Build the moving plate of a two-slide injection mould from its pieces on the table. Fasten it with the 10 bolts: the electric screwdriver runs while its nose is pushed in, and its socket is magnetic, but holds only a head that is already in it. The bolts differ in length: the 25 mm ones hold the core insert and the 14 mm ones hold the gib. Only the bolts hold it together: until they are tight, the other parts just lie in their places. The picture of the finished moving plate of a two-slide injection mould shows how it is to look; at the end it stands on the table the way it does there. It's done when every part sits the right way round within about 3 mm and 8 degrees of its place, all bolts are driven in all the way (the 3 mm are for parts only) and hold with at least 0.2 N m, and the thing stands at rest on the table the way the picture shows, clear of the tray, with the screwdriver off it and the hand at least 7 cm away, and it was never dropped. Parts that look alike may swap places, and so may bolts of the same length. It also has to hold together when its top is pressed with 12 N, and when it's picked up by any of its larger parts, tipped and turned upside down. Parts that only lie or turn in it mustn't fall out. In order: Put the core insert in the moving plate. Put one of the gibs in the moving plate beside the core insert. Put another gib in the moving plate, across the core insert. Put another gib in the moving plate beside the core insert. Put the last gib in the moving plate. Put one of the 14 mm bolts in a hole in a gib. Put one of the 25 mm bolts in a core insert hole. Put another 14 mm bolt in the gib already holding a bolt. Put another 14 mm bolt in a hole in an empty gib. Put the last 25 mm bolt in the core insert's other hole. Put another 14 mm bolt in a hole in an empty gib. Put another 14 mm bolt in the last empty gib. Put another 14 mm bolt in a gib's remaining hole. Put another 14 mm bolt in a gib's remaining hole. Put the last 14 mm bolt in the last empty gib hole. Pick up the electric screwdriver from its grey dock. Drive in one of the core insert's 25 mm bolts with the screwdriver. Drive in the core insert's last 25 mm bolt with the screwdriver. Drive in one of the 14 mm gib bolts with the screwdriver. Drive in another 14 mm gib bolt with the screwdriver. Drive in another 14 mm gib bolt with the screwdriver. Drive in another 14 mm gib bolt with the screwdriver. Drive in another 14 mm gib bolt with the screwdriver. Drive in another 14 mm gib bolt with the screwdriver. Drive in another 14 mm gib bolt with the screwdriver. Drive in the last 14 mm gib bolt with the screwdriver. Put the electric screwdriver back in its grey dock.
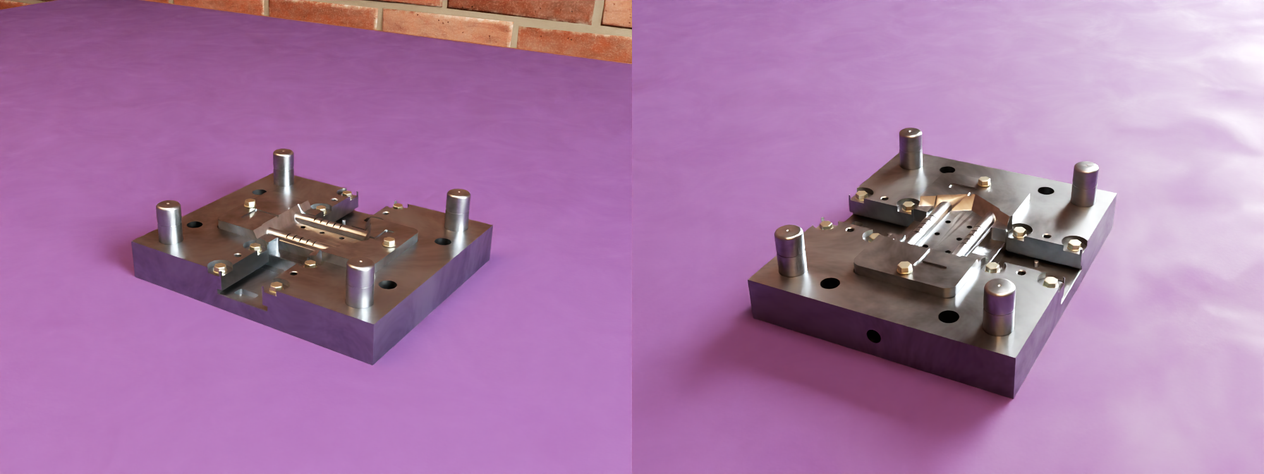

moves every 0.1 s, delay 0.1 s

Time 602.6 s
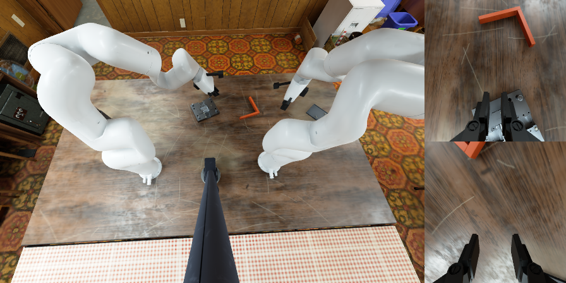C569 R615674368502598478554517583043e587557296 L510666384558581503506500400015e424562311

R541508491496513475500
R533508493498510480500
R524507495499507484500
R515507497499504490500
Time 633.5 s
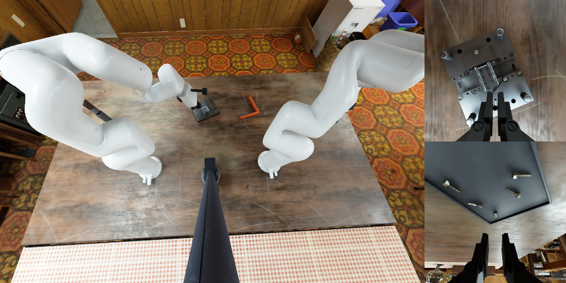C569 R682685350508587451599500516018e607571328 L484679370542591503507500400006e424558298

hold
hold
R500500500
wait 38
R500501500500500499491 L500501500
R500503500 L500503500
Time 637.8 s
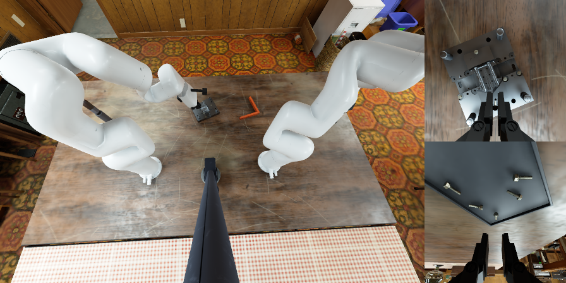C569 R682685350508587451599500516018e607571328 L484679370542591503507500400006e424558298

R500504500500500500500 L500504500
R501506500 L500505500
R501507500 L500504500
R500507500 L500503499
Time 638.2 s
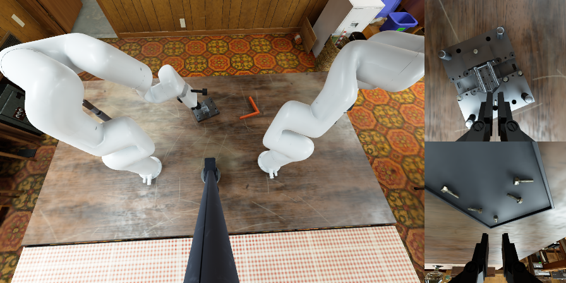C569 R682687350508587451599499516018e608572329 L484681370542591503507500400006e423559301

R500506500 L500502500
R500504500 L500502501
R500503500
R500502500 L499501501
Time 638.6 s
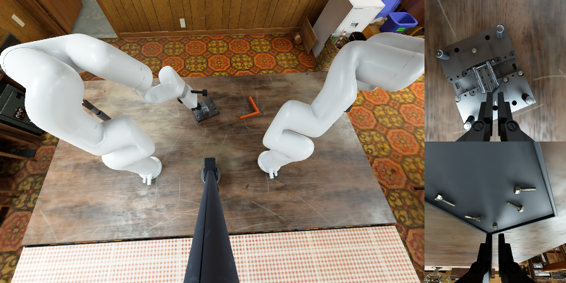C569 R682689350508587451599499516008e608572330 L484682370542591503507500400006e422559302

R500503500 L499501500
L499501498
R500502500 L500502497
R500502500 L501501498
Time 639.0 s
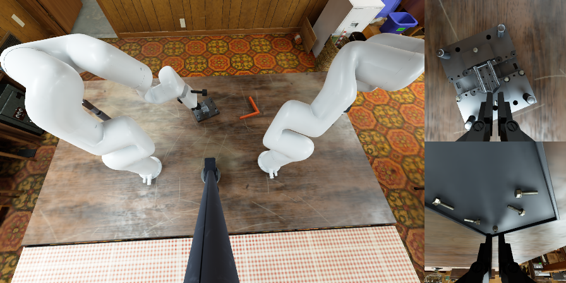C569 R682690350508587451599499516008e609573331 L483682370542591503507500400006e422559301

L502501498
R500502500 L502501500
R500502501
R500502500 L501501501
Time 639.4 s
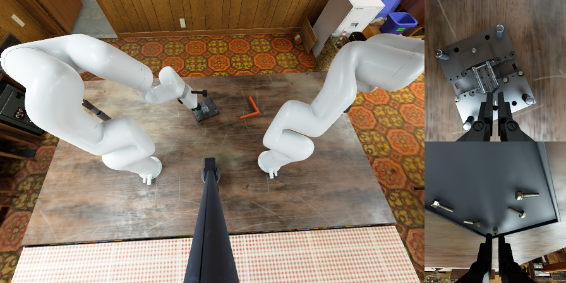C569 R682691350508587451599499516008e609573331 L484682370542591503507500400006e422559302

R500502500 L500501501
R500502500
R500502500 L499500501
L500501500
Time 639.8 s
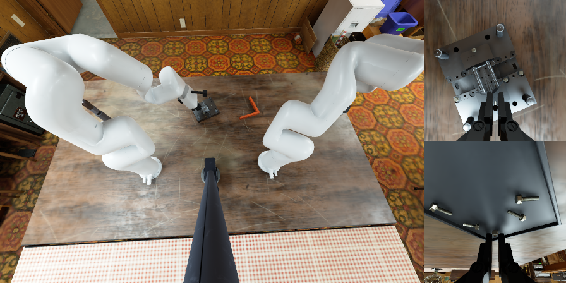C569 R682692350508587451599499516008e609573331 L484682370542591503507500400006e422559302

hold
hold
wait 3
R500502500500499500495
hold
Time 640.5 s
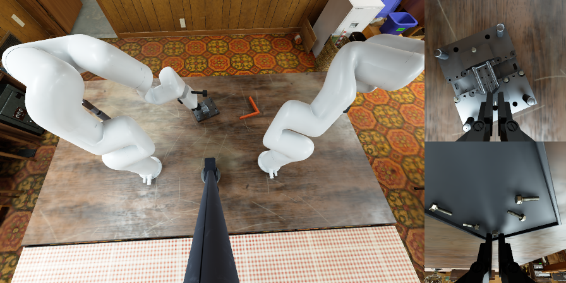C569 R682692350508587451599499516008e609573331 L484683370542591503507500400006e422559303

R500501500500500500500 L500501500
hold
L500501500
L500501500
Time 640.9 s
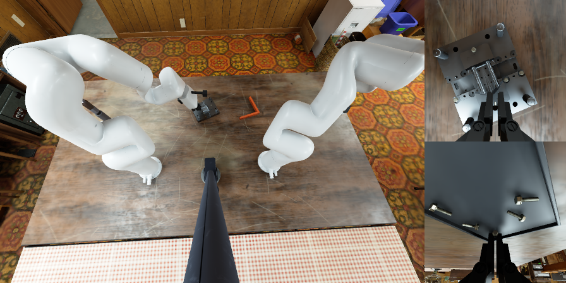C569 R682692350509587451599499516002e609573331 L484683370542591503507500400006e422560303

L500502500
hold
hold
hold
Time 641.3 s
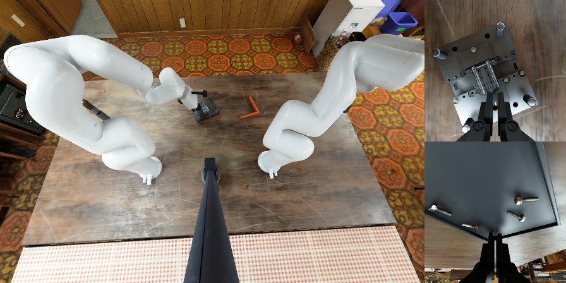C569 R682692350509587451599499516002e609573331 L484684370542591503507500400006e421560304

hold
Re494501505
hold
hold
R500500499
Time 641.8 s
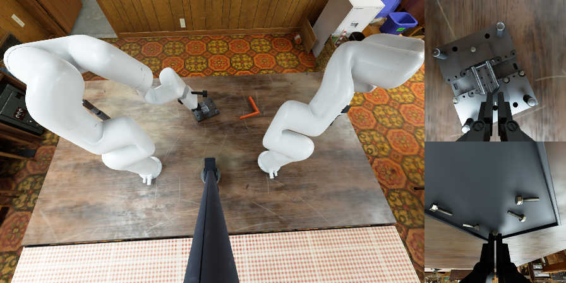C569 R682692350509587451599499516002e608574333 L484683370542591503507500400006e422560304

hold
hold
hold
R500500500
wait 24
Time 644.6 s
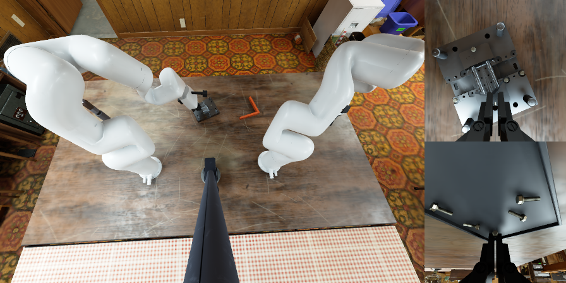C569 R682692350509587451599499516002e608574333 L484683370542591503507500400006e422560304

hold
R500497500
R500492500 L500501500
R499487501 L500503500
R494484502500499502500 L500504500
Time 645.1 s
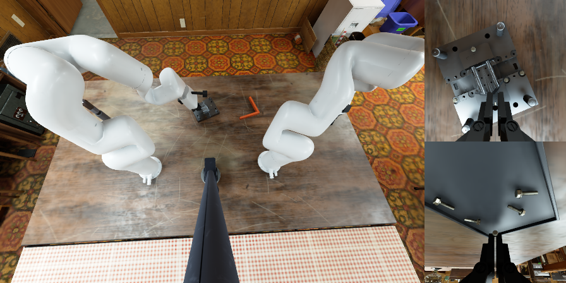C569 R682689350509587451599499516002e607572331 L484684370542591503507500400006e421560304

R486481504501497505500 L500504500
R478480506502495507500 L500504500
R467484507502494510500 L500503500
R458489508503492513500 L500502500500500500514
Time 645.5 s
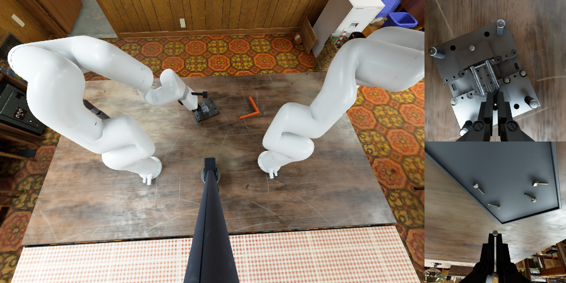C569 R673681353503589454597509523002e603567324 L484686370542591503507500400006e421561306

R454492510504490515500 L500501500500500500506
R449493512505489516500
R446494512506489517500
R447493512507489517500
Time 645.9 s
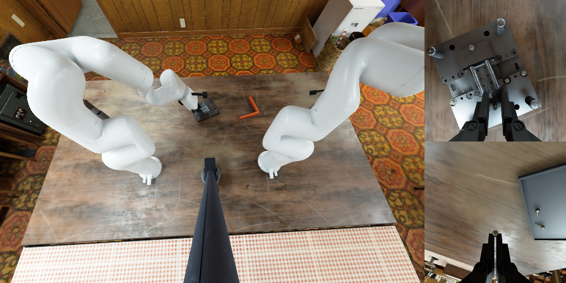C569 R652678357490591460588527539002e598562316 L484686370542591503507500400012e420561307

R448494511507489516500
R447496512508489516500
R447496512508489516500
R450496513509489515500 L500499500
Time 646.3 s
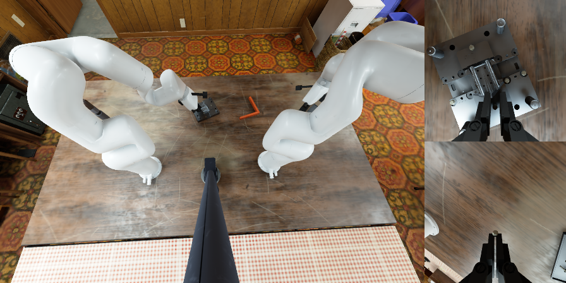C569 R629676362475591467572540557002e594560310 L484686370542591503507500400012e420561307

R448495513510488515500 L500497500
R447494511510489515500 L501494500
R445494511510489515500 L503490501
R446496511511489515500 L506486502500500499503
